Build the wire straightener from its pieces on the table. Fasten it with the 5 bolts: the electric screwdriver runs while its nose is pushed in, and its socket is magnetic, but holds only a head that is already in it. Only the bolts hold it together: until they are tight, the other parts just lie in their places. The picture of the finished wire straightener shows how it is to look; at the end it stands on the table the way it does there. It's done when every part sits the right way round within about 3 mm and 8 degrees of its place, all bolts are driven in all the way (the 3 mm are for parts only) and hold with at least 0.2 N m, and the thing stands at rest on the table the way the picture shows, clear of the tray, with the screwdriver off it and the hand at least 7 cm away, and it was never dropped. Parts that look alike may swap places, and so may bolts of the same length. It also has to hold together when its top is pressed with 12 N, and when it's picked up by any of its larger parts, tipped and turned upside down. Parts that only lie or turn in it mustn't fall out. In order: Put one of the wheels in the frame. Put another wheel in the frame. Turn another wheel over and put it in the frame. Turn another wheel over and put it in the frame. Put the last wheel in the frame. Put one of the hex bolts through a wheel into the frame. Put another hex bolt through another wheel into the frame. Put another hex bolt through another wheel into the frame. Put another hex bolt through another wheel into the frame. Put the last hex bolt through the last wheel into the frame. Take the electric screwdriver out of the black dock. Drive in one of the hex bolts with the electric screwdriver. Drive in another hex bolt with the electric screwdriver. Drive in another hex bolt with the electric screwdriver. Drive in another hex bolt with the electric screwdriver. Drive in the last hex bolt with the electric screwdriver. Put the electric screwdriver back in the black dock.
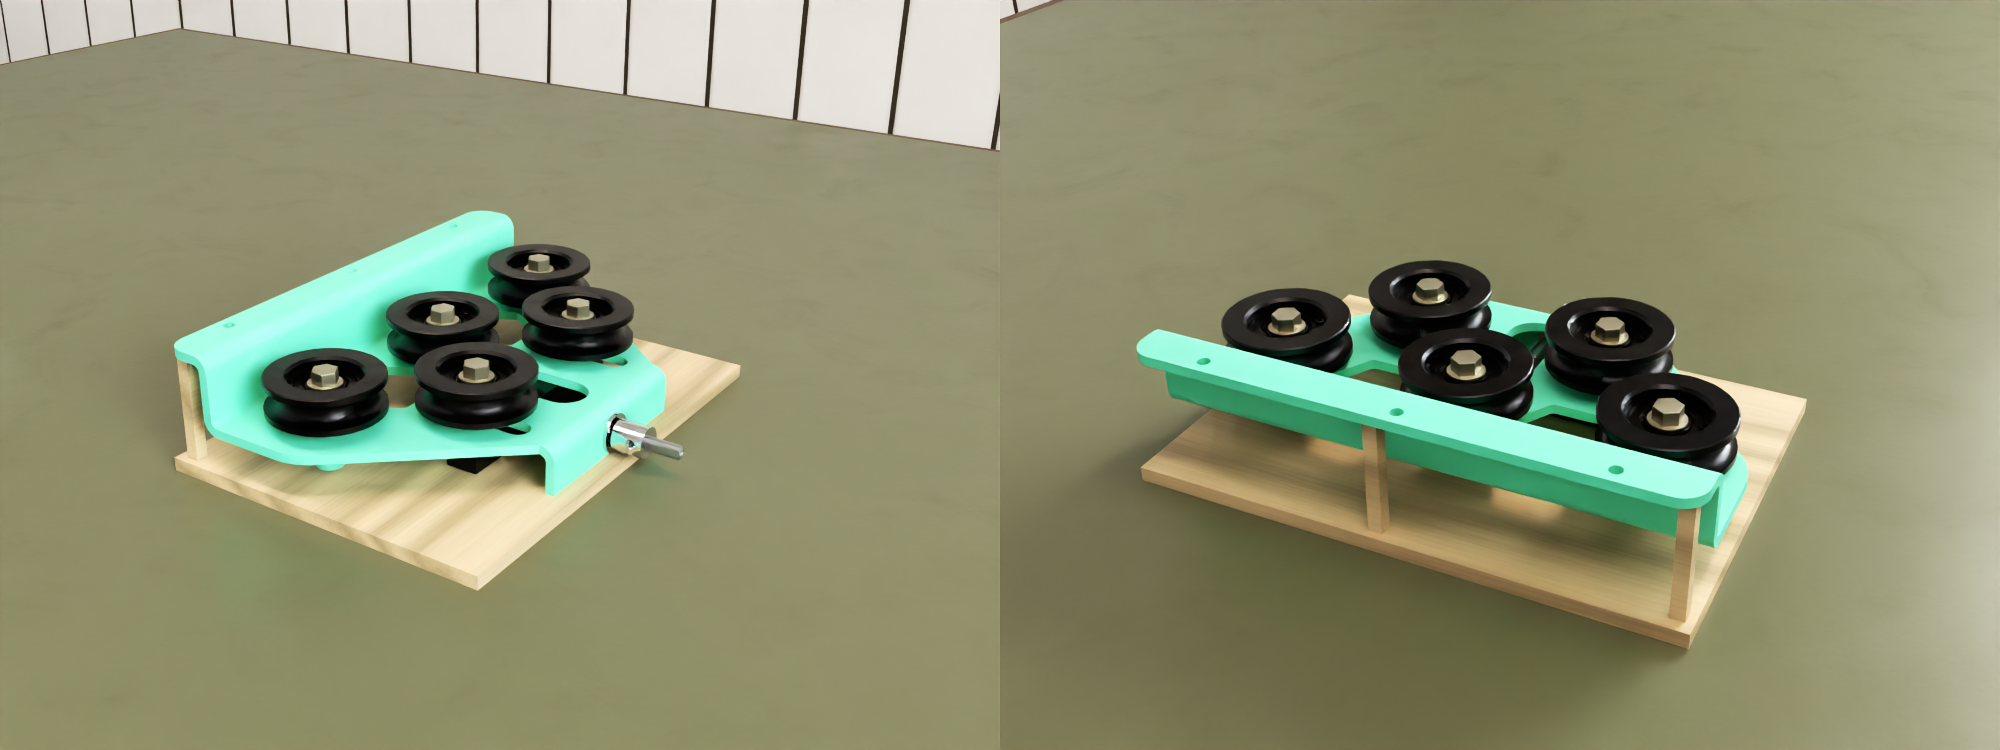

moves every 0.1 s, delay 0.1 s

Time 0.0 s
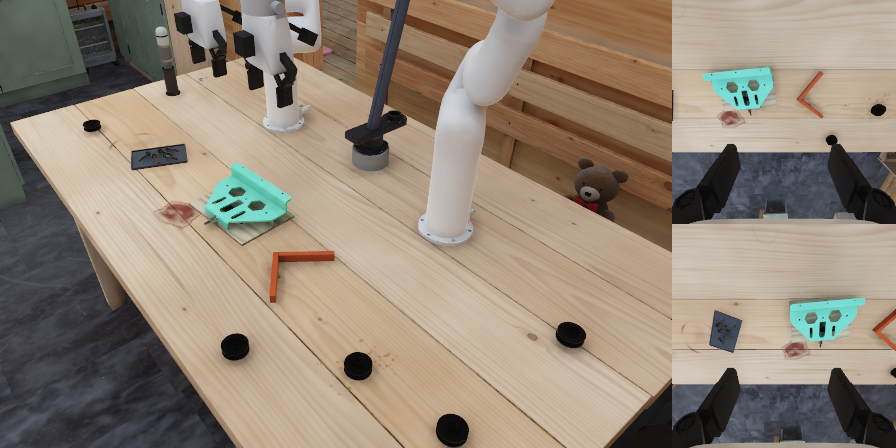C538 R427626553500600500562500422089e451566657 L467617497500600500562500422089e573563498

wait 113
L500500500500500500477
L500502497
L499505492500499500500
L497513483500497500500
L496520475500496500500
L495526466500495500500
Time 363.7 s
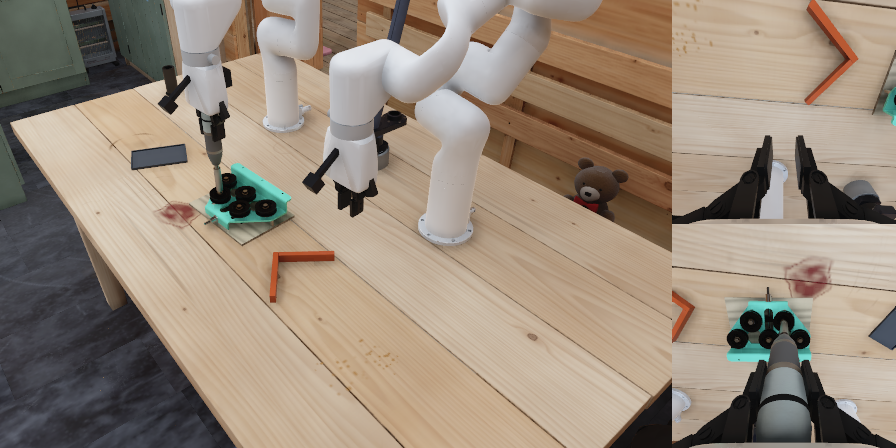C538 R430650525500600500430500572036e458562625 L505658467500600500431500572024e594571519

R500505501
R500505501
R500502501
R500504501
R500505501
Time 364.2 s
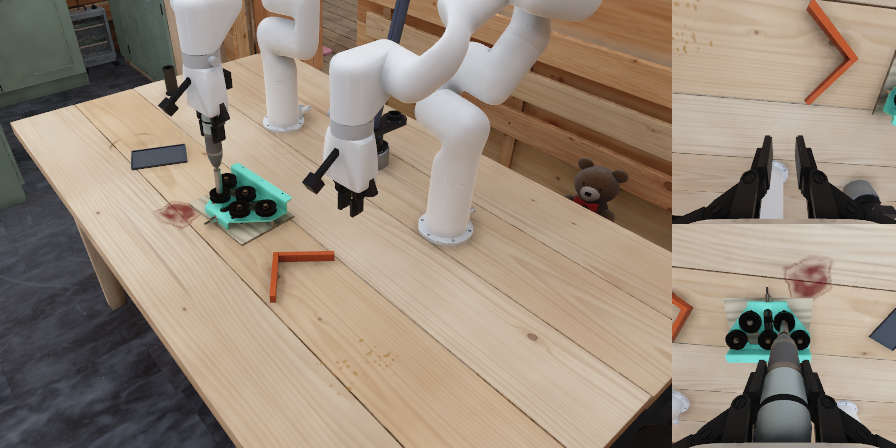C538 R430652525500600500430500572036e458562625 L505658467500600500431500572024e594571519

R500505501
hold
R500505501
R500505501
R500506501
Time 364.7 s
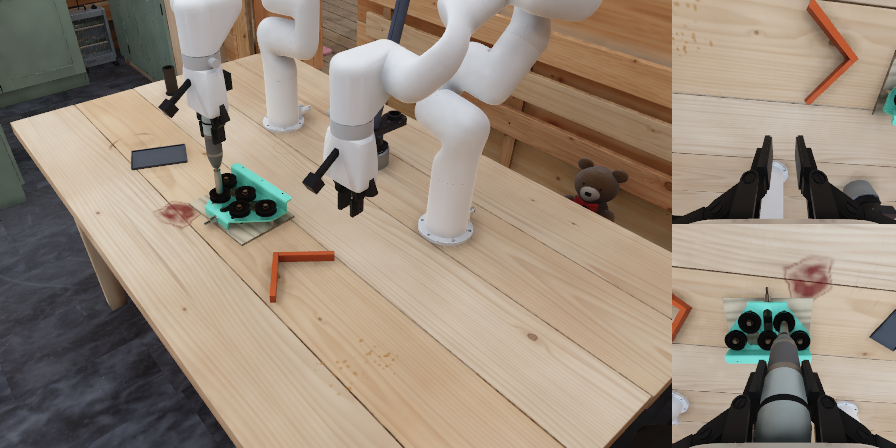C538 R430652525500600500430500572036e458562624 L505658467500600500431500572024e594571519

hold
hold
R500505501
R500506501
hold
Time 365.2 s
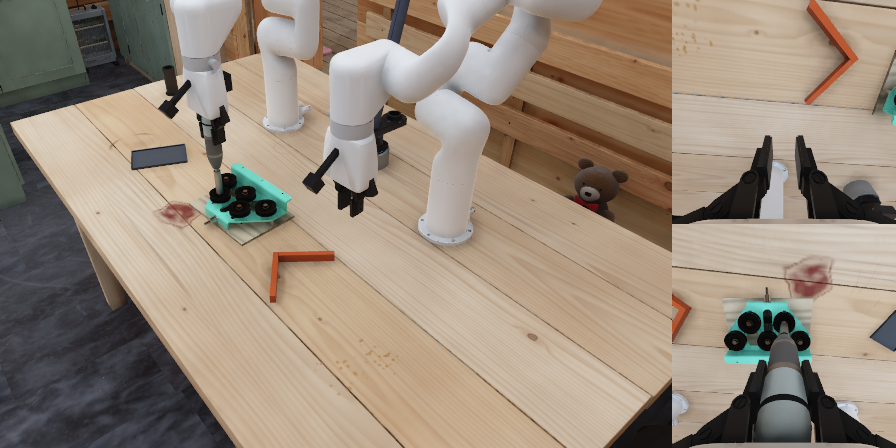C538 R430653525500600500430500572036e457562624 L505658467500600500431500572024e594571519

hold
hold
R500506501
hold
hold
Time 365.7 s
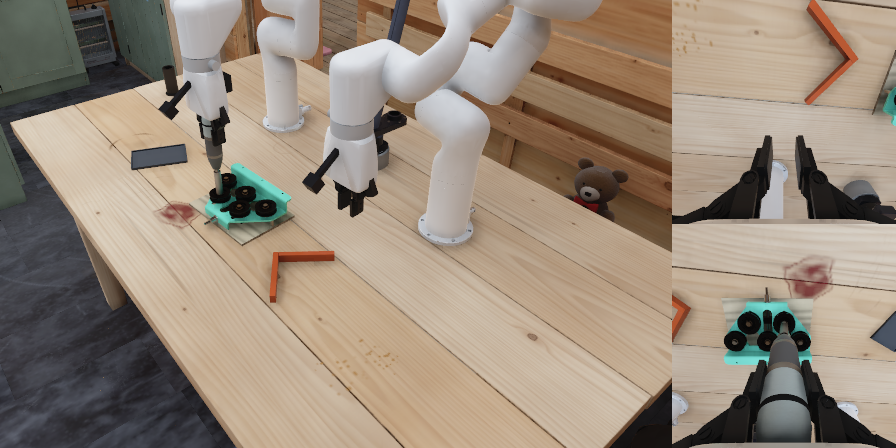C538 R430653525500600500430500572036e457562624 L505658467500600500431500572024e594571519

hold
R500506502
hold
hold
hold
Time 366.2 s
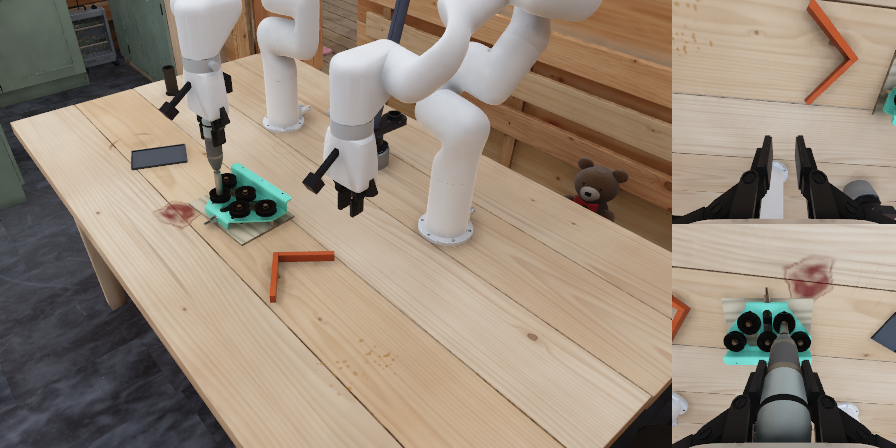C538 R430654525500600500430500572036e457562624 L505658467500600500431500572024e594571519

R500505501
hold
hold
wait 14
R501504501
R500499501
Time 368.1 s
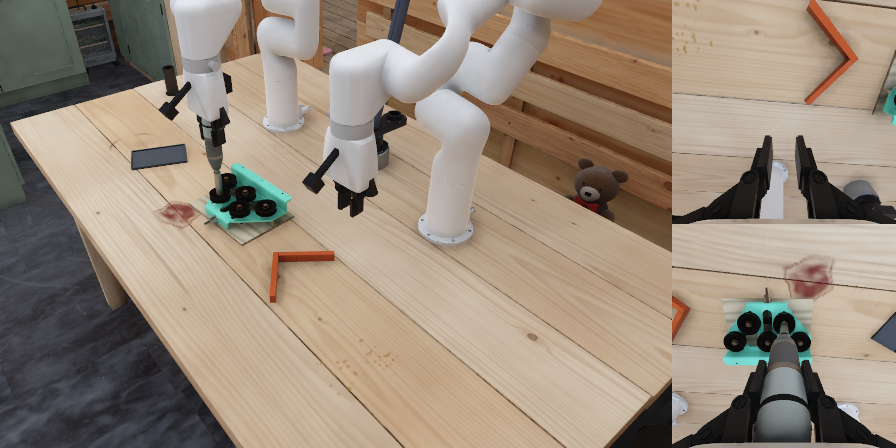C538 R430654525500600500431500572036e457562624 L505658467500600500431500572024e594571519

R499492503
R496483510
R491476521
R483476535
R481487544
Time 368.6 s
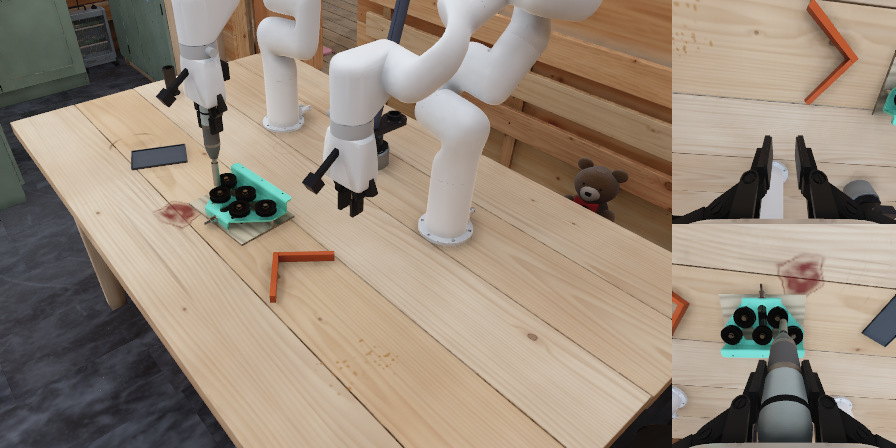C538 R428647531500600500430500572036e460562629 L505658467500600500431500572024e594571519

R478492550
R479492548
R477492551
R477493551
R478493551
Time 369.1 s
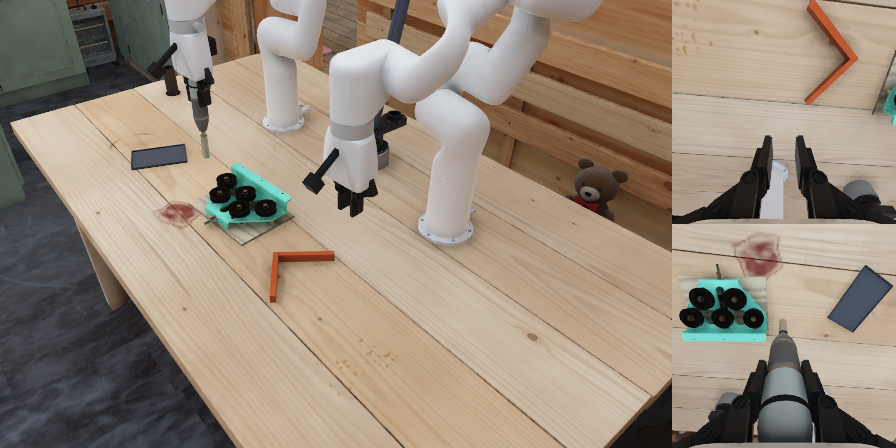C538 R417644557500600500430500572036e470563646 L505658467500600501431500572024e594571519

R478493550
R478493551
R478493550
R478493550
R479493549
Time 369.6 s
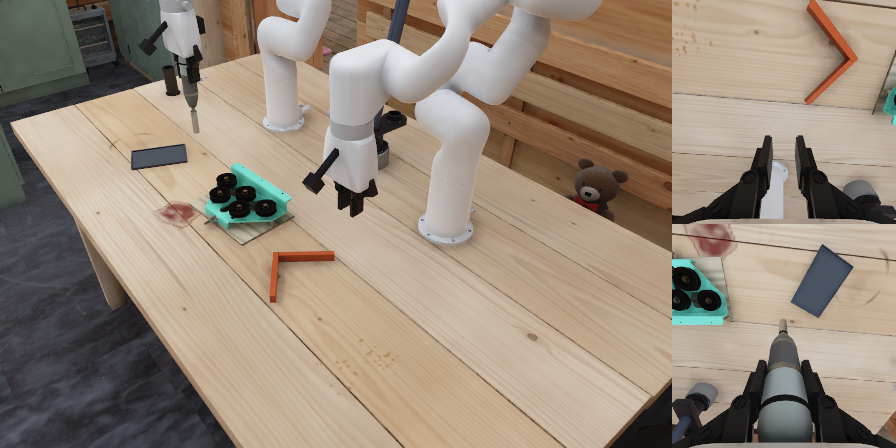C538 R406641583500600500430500572036e480569658 L505658467500600501431500572024e594571519

R479494550
R478494550
R478493550
R477493550
R476492552
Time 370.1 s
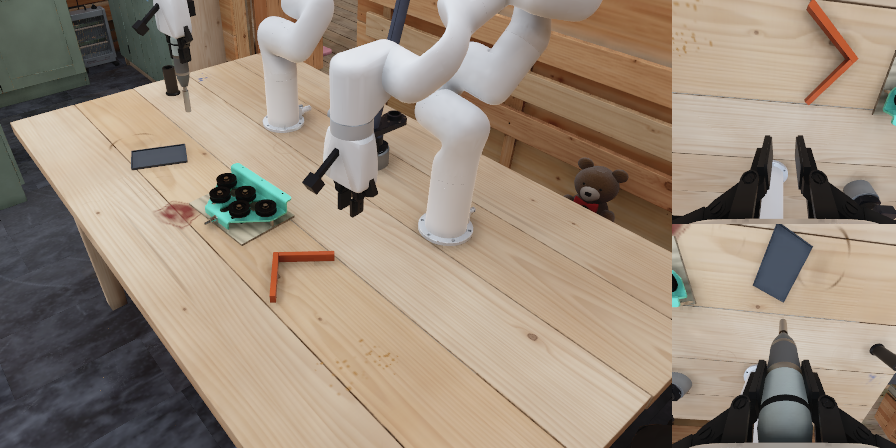C538 R397639606501600500430500572036e487574662 L505658467500600501431500572024e594571519

R477493552
R477494549501501500500
R478495547
R478494548
R478494549
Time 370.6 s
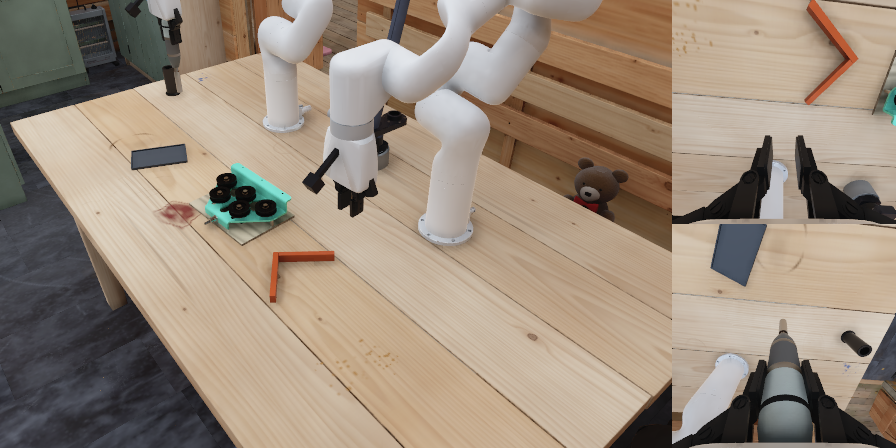C538 R384637635501600500431500572036e488573661 L505658467500600500431500572024e594571519

R478494549
R479494550
R478493551
R477494552
R477495551
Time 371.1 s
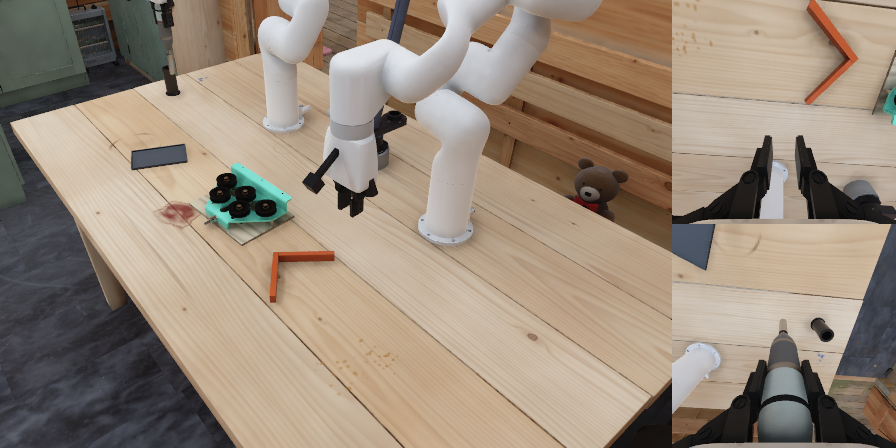C538 R373634662501600500431500572036e481569658 L505658467500600500431500572024e594571519

R478497549
R480500544
R483506537
R488517524e480496495
R494528513
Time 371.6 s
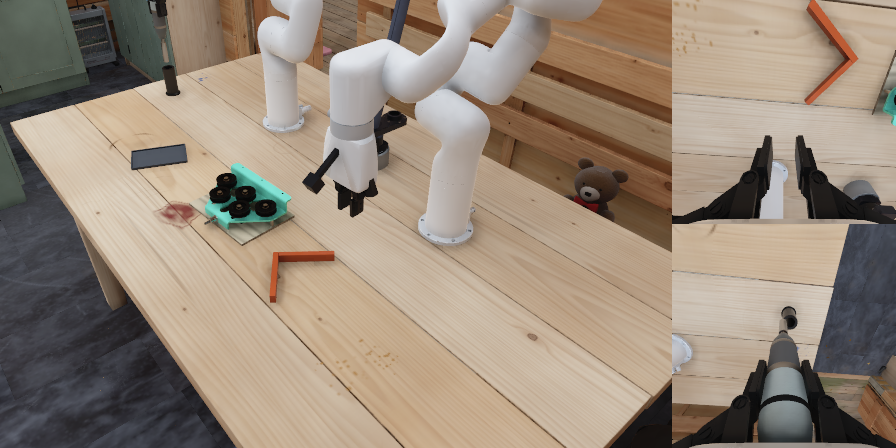C538 R363635685501600501431500572036e466564653 L505658467500600500431500572024e594571519

R498533504
R499535500
R500533498
R501533497
R500526498
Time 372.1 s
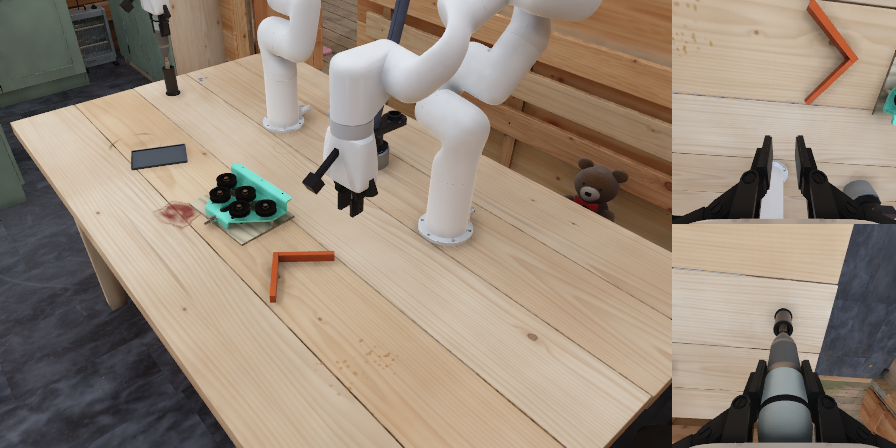C538 R363652687501600501431500572036e459563650 L505658467500600500431500572024e594571519

R500517498
R500507499
hold
hold
hold
hold
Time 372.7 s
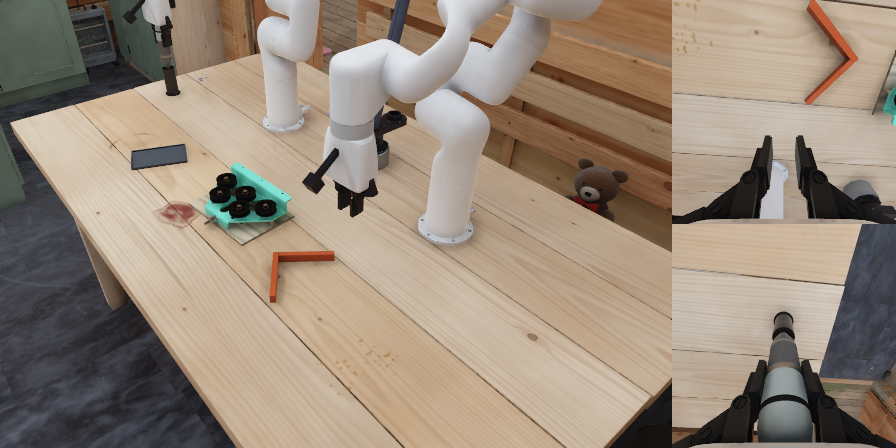C538 R363659687501600501431500572036e456563648 L505658467500600500431500572024e594571519

hold
R500500500
R500502499
R500503499
R500502499
R500501499
R500501499
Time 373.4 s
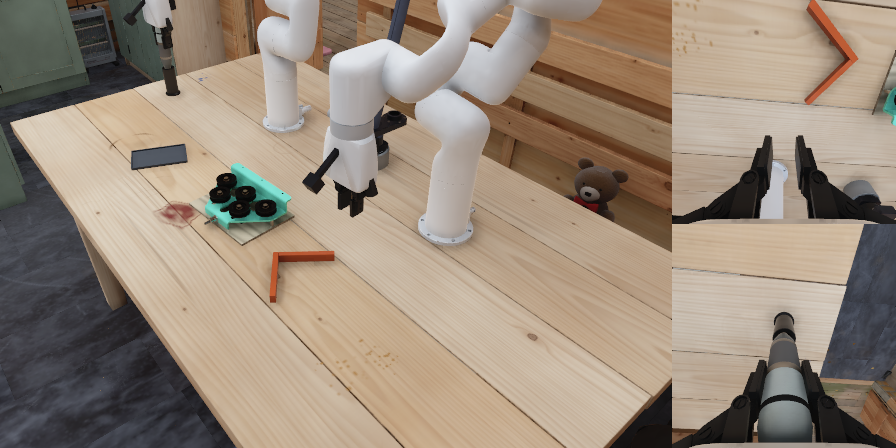C538 R363660687501600501431500572036e455563648 L505658467500600500431500572024e594571519

R500502500
R500503499
R500503499
R500498500
hold
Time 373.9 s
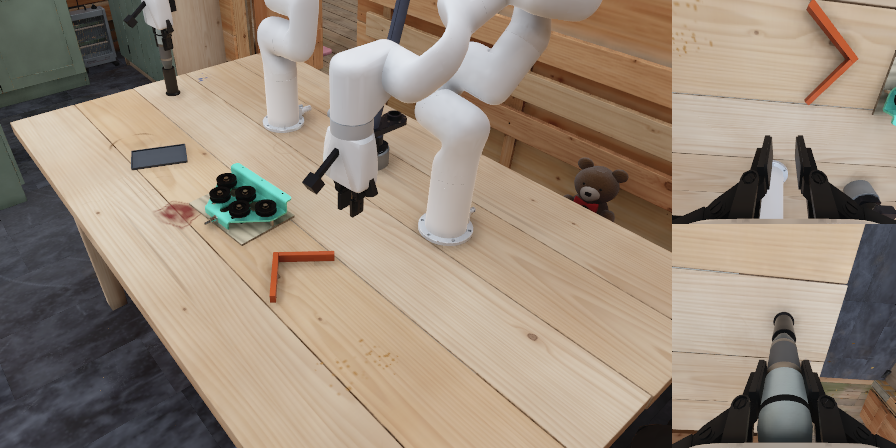C538 R363661687501600501431500572036e455563647 L505658467500600500431500572024e594571519

hold
R500499499
hold
hold
hold
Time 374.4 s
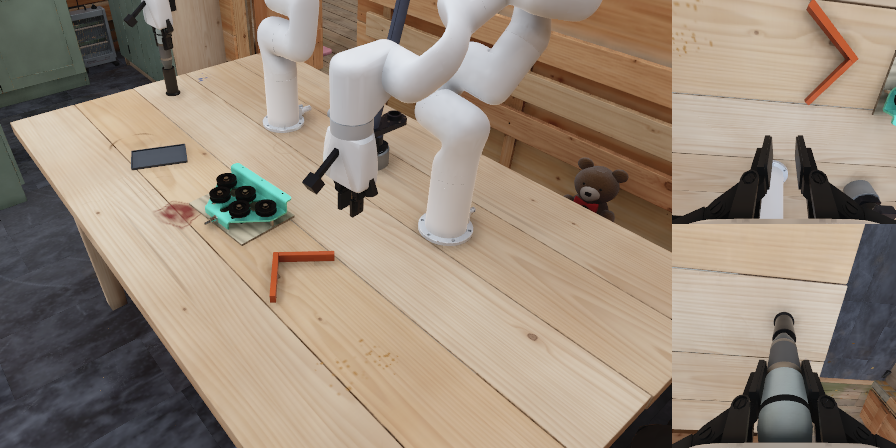C538 R363661687501600501431500572036e455563647 L505658467500600500431500572024e594571519

hold
R499499498
R499500498
R499500496
R500500496
R501500496
R503500497
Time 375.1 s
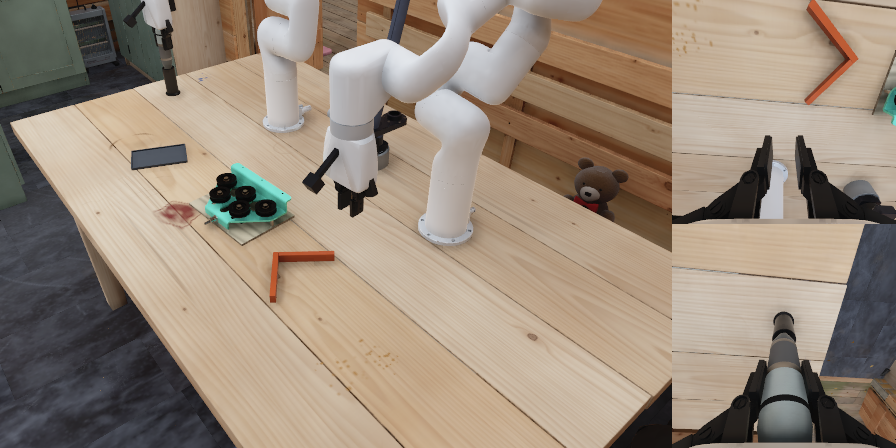C538 R363661686501600503431499573036e455563647 L505658467500600500431500572024e594571519

R503500499
R504500501497500500500
R502501501
R502501502
R500500501
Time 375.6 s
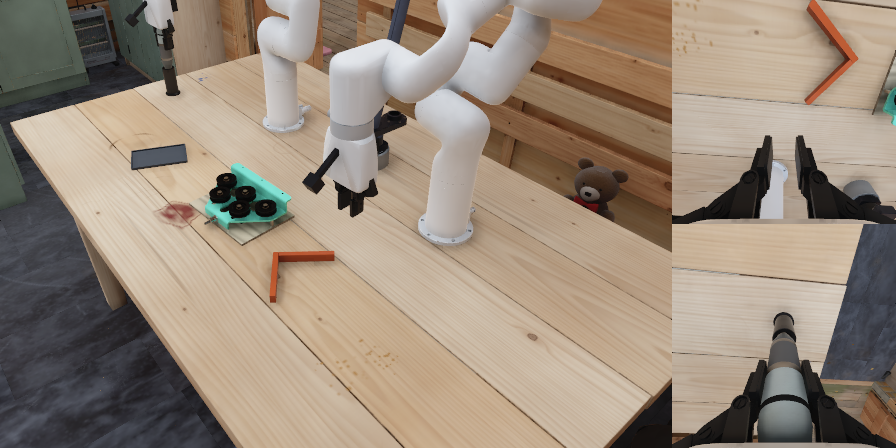C538 R363661687499600501431499573036e457563649 L505658467500600500431500572024e594571519

R499500502
R498500501
R497500500
R497499499
R498499498
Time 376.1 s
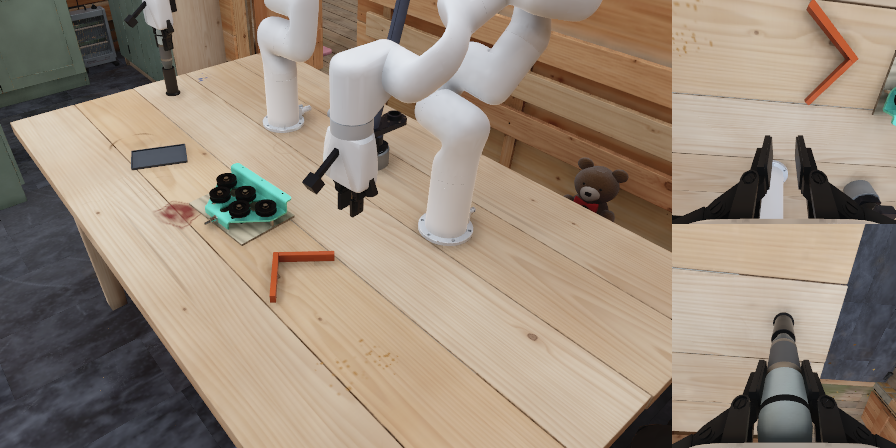C538 R363662687501600500431500573036e454563646 L505658467500600500431500572024e594571519

R498500497
R499500496
R500500495
R501500495
R501500497
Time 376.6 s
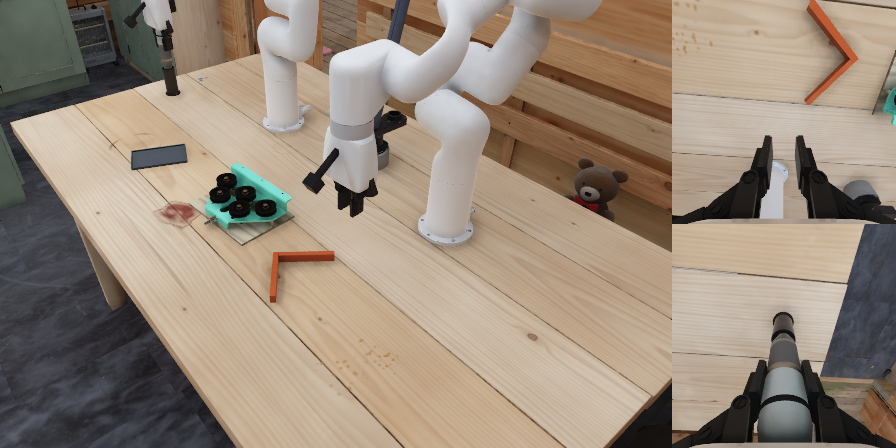C538 R363662687501600502432499573036e454563646 L505658467500600500431500572024e594571519

R501500499
hold
hold
hold
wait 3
Re491498483
